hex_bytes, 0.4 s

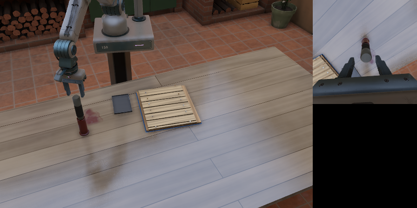R -358 843 1021, 0 100 0, -98 0 19, 54. Base. Camera 1097, 0 66 75, 100 0 0

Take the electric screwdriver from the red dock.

7FC816834800800800821800800800
